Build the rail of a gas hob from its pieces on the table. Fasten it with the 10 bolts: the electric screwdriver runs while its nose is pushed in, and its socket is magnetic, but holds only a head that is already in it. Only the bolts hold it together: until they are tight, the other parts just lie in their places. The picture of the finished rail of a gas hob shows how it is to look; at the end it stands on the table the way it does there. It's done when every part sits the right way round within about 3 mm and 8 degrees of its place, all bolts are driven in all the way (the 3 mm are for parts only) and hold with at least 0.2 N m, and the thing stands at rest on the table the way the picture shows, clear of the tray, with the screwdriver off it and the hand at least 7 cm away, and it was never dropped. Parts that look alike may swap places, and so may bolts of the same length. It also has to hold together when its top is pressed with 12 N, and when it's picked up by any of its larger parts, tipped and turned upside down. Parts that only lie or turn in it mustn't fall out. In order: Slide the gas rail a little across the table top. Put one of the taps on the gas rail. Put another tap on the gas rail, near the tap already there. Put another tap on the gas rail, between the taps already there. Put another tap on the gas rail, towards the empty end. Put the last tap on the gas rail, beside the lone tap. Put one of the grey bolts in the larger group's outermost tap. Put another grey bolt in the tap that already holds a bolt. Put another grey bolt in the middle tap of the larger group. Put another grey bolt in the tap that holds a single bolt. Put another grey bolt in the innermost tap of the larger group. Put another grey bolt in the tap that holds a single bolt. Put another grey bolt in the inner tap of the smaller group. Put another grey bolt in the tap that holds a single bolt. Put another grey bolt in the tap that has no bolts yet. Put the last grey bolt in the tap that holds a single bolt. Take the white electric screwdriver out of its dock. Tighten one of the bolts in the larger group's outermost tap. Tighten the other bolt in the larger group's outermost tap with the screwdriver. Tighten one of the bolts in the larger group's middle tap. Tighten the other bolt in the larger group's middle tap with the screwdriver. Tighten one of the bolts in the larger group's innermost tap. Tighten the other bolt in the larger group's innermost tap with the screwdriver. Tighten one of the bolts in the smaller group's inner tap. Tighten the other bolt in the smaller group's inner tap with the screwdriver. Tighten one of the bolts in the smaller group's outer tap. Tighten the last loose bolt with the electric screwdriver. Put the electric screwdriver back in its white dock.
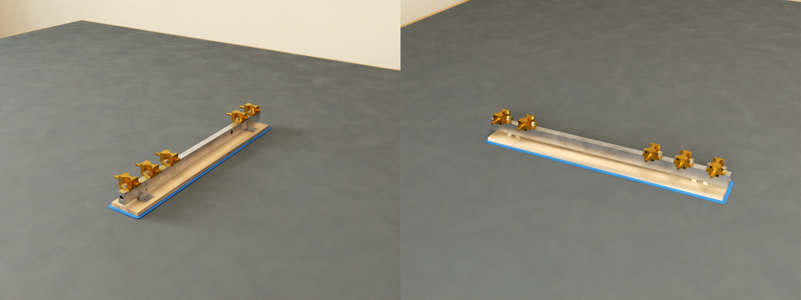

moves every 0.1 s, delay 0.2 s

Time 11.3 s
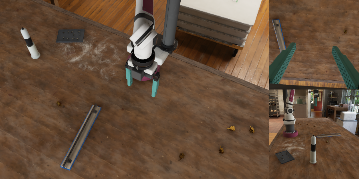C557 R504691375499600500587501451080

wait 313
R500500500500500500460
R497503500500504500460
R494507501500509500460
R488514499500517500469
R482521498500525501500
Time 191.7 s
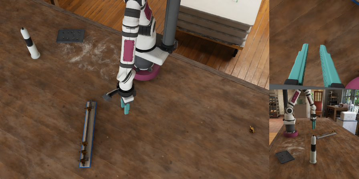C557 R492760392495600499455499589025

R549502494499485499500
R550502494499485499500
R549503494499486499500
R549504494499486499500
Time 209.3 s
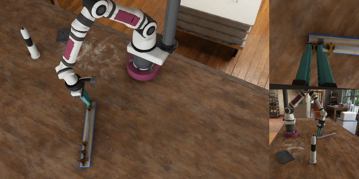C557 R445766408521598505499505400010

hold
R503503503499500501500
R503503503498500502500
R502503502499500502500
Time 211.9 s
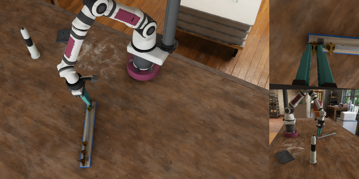C557 R445767408522598504499504400010

hold
hold
R504503501
R504503502500500500500
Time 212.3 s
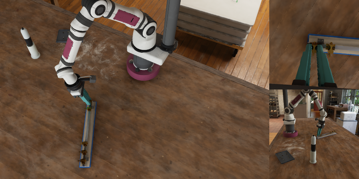C557 R445767408523597503499504400010

R504502502499500501500
R504502502499500502500
R503502501499500503500
R501502500500500502500
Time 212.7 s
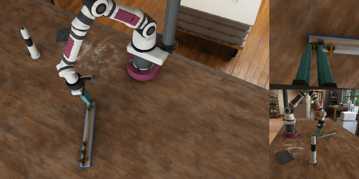C557 R445767408519598502499502400010

R501502500500500500500
R500502500
hold
hold
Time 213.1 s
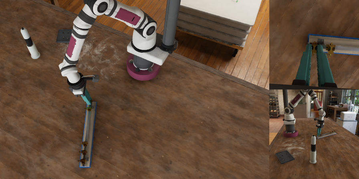C557 R445767408517598501499501400010

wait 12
R500502500500500500515
R500501500500500500508
R500500500
hold
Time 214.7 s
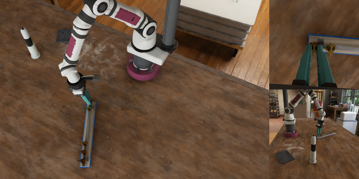C557 R445767408518598501499501400021

R500499500500500501497
hold
R500500500500500500500
hold
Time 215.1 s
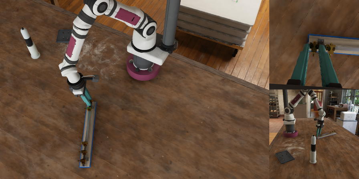C557 R445767408517599501499501400020

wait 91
R500500500500500500505
hold
hold
hold
hold
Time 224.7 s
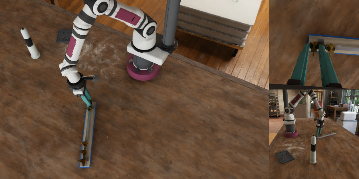C557 R445767408517599501499501400025

R500499500500500502500
R500499500500500504500
R501500500500500506500
R501499500500500508500
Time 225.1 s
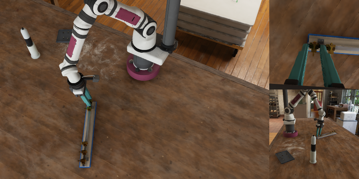C557 R445766408515599501499501400025

R502498500500500509500
R502499500500500507500
R501499500500500505500
hold
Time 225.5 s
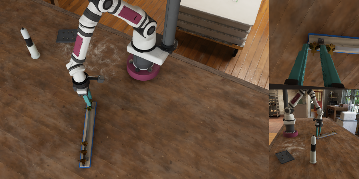C557 R446766408503600501499501400025

R500500500
hold
hold
hold
hold
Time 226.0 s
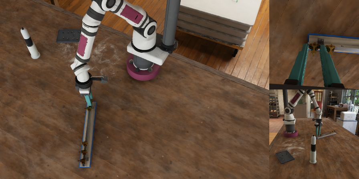C557 R446766408500600501499501400025

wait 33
R500500500500500500475
hold
hold
hold
hold
hold
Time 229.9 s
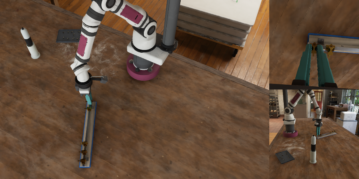C557 R446766408500600501499501400011

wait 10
R499501500
R499502500
hold
R499503500500500501500
hold
hold
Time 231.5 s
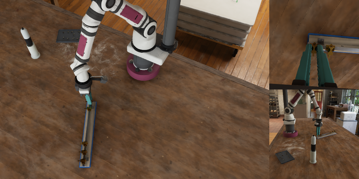C557 R446766408500600501499501400011

hold
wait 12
R498503500500500502500
R498503500499500505500
R498503500499500506500
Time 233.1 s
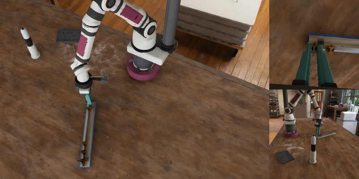C557 R446766408499600501499501400011

R499503499499500504500
R499503499500500503500
hold
R498503500
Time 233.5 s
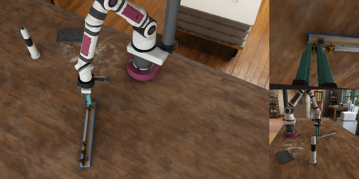C557 R446766408493600500499500400011

hold
R498503500500500499500
R498503500500500497500
R499503500500500496500
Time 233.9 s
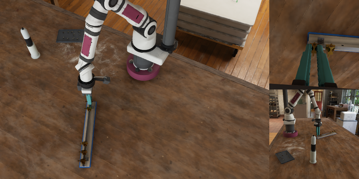C557 R446766408494600500499500400011

R499502499500500497500
R500502499500500498500
R501502500
hold
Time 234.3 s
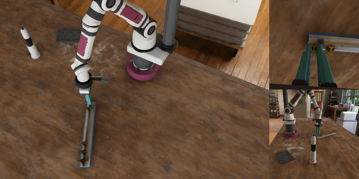C557 R446766408500600501499501400011

hold
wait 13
R501502500500500500515
R501501500500500500507
R501500500
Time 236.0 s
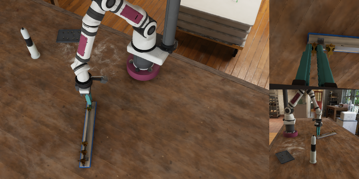C557 R446766408499600500499500400011

hold
hold
hold
hold
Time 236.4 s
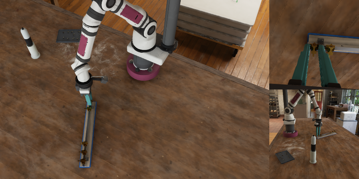C557 R446766408499600500499500400018

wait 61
R500498500
R499495501
R499491503500501499500
R498488506501502499492
R496488514501506500500
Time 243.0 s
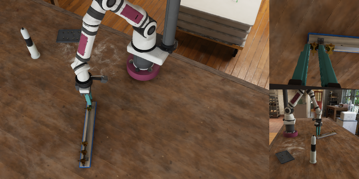C557 R446765409499600500499500400018

R494490525500509499500
R491494536500513499500
R489498543500516499500
R487501546501517498500
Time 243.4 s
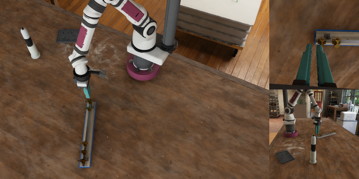C557 R444760417501600500488500401009

R486503547501518498500
R486504548501518498500
R487504548501518499500
R487503548501517499500
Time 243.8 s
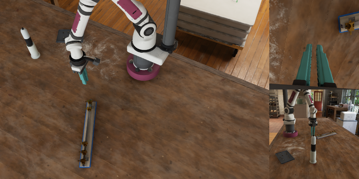C557 R438760437504600498463500407009

R486503548501517499500
R486503547501518499500
R487502547501518499500
R487502548501518498500
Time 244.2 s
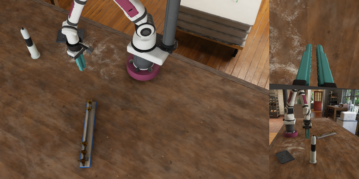C557 R432761457505600496440500420009

R486502549500518498500
R486502548500517499500
R487503548500517500500
R487503548500518500500
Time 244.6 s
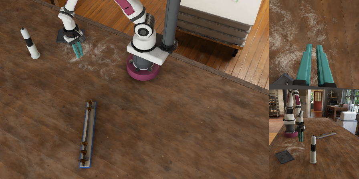C557 R427762478507599492421501439009

R486504548500518499500
R487506546500516499500
R489507543500515500500
R491508533500512500500
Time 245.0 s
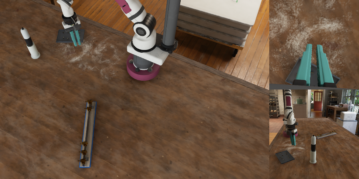C557 R421764498506599488407501462009

R493509523501509500500
R497509512
R500508504
R500505501500501501500
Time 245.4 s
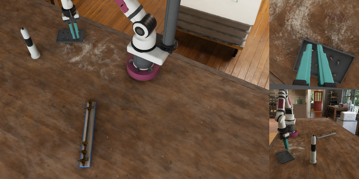C557 R418767511505599487403502478009

hold
R500500500500500500500
hold
hold
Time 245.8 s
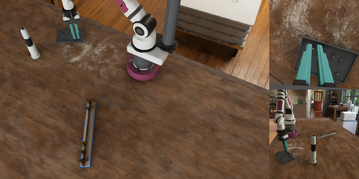C557 R418769511504599486402501478009

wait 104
R501498503502501500500
R502496506504502499500
R504496510506504499500
R505497513507505499500
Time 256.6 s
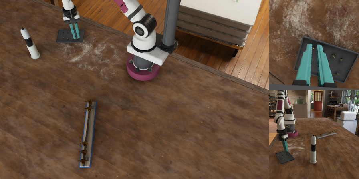C557 R418768512504599489402502479009

R505498514508504498500
R505501512507504498500
R503503507504503499500
R501504503
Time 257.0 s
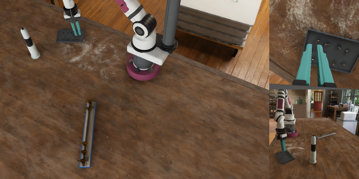C557 R420767518506600499401506486009

hold
hold
hold
hold
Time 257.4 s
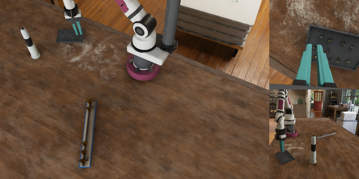C557 R421768519506600501401506488009

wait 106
R500501500
R500502500500503501500
R500504499500505502500
R500506499500507504500
R500507499500508504500
R500506500500505502500
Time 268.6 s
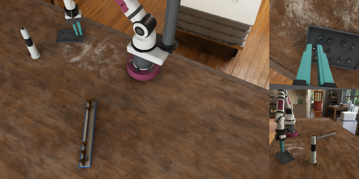C557 R421770519503600500400503495009

R500505500
R500504500500501500500
hold
R500501500
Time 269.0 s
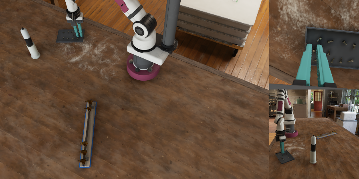C557 R421772518501600500400501499009

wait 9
R500500499
hold
R500500500
hold
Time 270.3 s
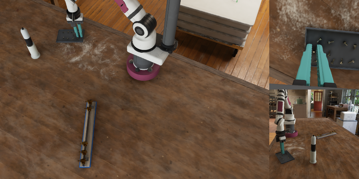C557 R421773518501600500400501500009

hold
hold
hold
R500500500500500500497
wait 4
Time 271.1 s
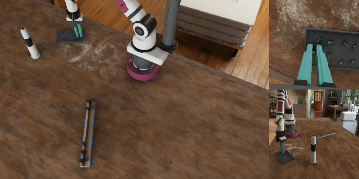C557 R421773518501600500400501500006

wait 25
R500497500
R500494499500499500500
R501491495500496499500
R502488490501492498500
R502490480502483495500
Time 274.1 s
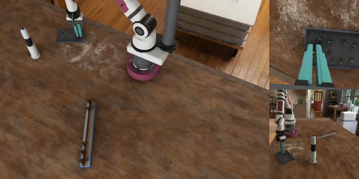C557 R421771518502600500400502499005

R503492471502475493500
R505495461502468491500
R507497454503463489500
R508497452504461489500
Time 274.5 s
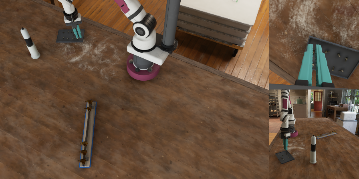C557 R422767508508600505405510469005

R508495453504462489500
R508497453505462488500
R509499452505462488500
R508498453506462489500
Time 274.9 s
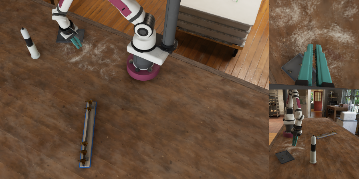C557 R425765487518596521440527424005

R508496454506462489500
R508496453507463488500
R507497452508463489500
R505498451508463490500
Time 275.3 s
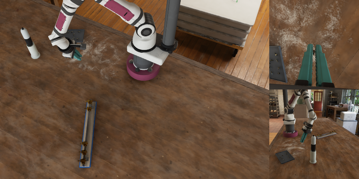C557 R428763467515590541497542409005

R504498450509464490500
R505498451510465490500
R504497451511465490500
R503497452512465491500
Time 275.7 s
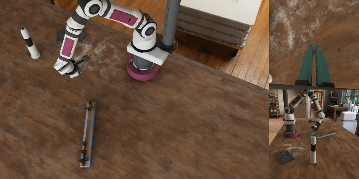C557 R431762443497579561555552435005

R503497451512465492500
R504496451513465493500
R506496456513468495500
R504499473508480497500
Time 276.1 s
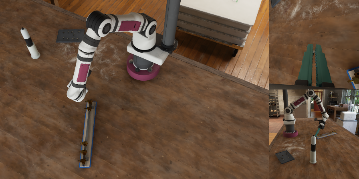C557 R432760424475569568582552477005

R501501491
R500500498
R500500500499500500500
hold
